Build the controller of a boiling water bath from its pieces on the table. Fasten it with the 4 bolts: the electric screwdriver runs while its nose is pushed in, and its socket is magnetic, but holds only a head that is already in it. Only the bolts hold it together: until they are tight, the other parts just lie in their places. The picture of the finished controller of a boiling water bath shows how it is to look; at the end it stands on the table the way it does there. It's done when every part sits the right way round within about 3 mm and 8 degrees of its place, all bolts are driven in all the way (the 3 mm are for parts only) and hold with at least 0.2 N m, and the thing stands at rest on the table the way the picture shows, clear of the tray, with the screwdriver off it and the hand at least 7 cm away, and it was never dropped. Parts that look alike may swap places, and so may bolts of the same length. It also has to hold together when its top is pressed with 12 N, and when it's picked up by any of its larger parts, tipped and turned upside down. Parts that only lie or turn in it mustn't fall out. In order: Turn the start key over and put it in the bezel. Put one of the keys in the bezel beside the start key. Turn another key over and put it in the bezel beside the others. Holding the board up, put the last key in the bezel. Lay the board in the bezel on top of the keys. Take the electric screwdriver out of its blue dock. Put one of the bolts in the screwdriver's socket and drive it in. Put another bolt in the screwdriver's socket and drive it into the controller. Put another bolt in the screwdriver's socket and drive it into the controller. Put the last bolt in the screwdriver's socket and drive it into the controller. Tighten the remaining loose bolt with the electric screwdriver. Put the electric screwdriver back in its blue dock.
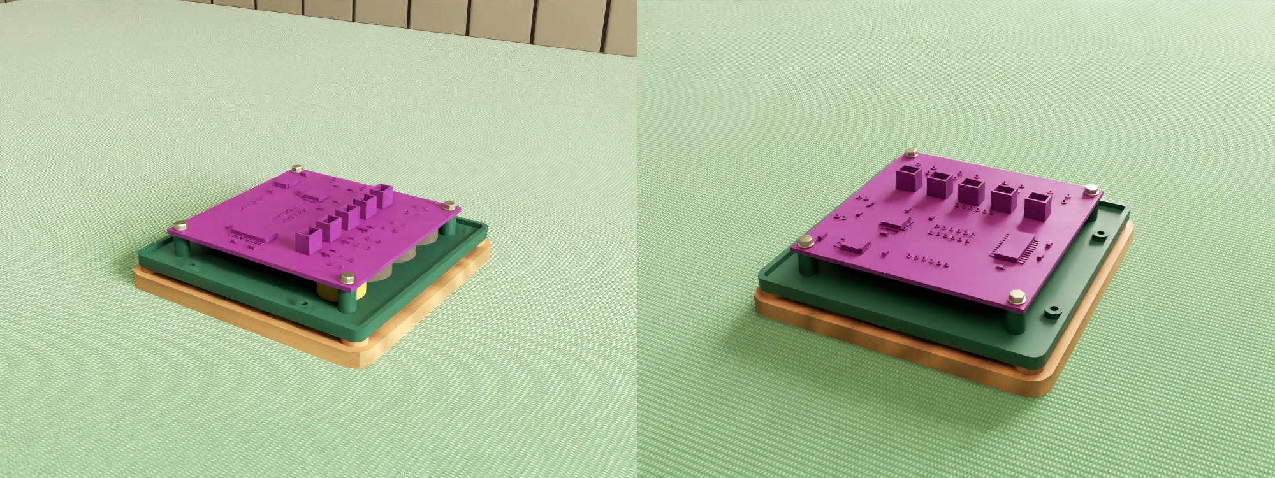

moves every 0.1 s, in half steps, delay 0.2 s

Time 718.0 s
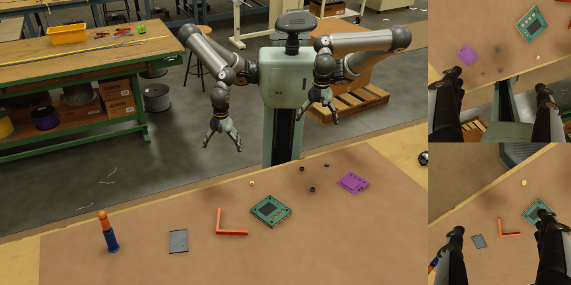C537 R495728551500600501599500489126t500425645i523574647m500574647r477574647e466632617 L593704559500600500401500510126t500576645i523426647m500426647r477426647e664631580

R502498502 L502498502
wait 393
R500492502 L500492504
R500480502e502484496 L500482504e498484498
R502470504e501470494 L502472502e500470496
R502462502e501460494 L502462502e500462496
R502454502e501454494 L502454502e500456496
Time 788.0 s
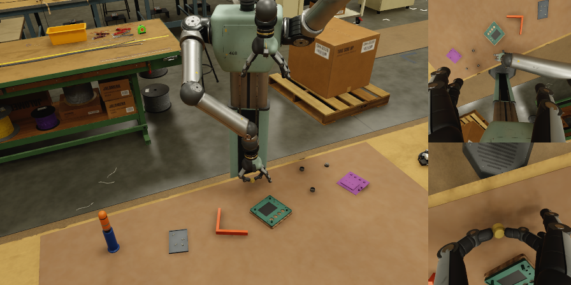C537 R529793566506600502598494516017t500480629i523578645m500515630r477578645e467675570 L537650555500600500401500514126t500576645i523408637m500426647r477408637e609578573

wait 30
Rt500505498
hold
hold
hold
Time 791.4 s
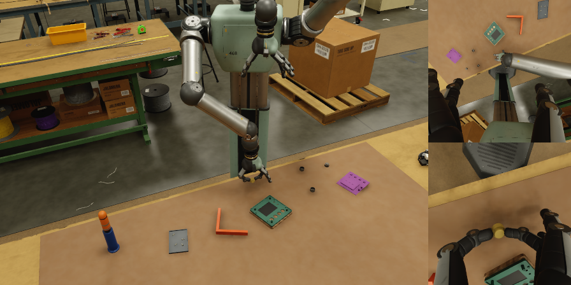C537 R529793566506600502598494516017t500480629i523578645m500515630r477578645e467675570 L537650555500600500401500514126t500576645i523398629m500426647r477398629e609578573

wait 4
R498494502 L498504502500500502500t500498500m500502500
R498480502 L502520498501502510500t500495500m500506500e528514497
R500462500 L505540491502504522500t500492500m500509500
R504440496 L513564487504506536500t500490500m500510500
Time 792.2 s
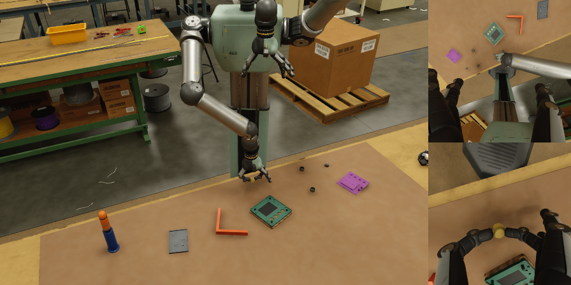C537 R529793566506600502598494516017t500481629i523578645m500515631r477578645e466675570 L536651555499600500401499514126t500575645i523398629m500427647r477398629e609578573

R505426489500494496500 L516586482503508546500t500490500m500510500
R502432486498474480500 L516596478503510550500t500491500m500510500
R500442484496458466500e415454495 L512600479502510554500t500493500m500510500
R496448480494452458500 L506598479500508554500t500494500m500511500e604626535
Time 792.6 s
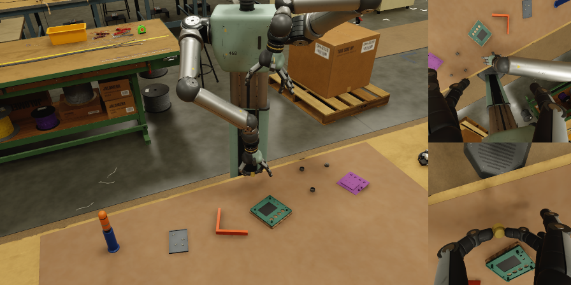C537 R530781564508600501598492518017t500481629i523578645m500515631r477578645e463668567 L538664552476597503405476518108t500564646i523398629m500439647r477398629e628594570

R497450474489450457500 L504598481500508554500t500494499m500511499
R499452472483450458500 L508600481500508556500t500493499m500511495
R503454472481452456500 L512604479500506556500t500492499m500511490
R503454472477456456500 L513604474498506557500t500492500m500511488
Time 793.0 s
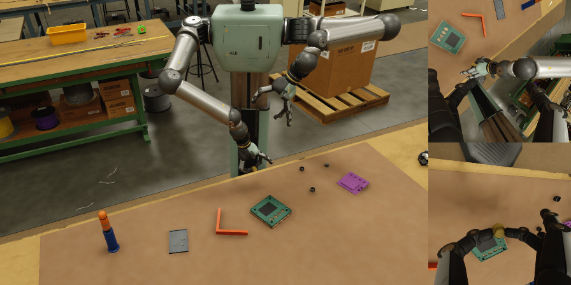C537 R530769559534594503581469550017t500481629i523578645m500515631r477578645e444659568 L539686547440580508423440524087t500556646i523398629m500452647r477398629e650621576

R501456470473458457500 L511606473498504555500t500491497m500510489
R501456470471460455500e458498521 L509606471496502555500t500491494m500510493e487576487
R501454472469462455500 L509606473496502555500t500491491m500503497
R499456474465466455500 L508596477495502551500t500491488m500502499
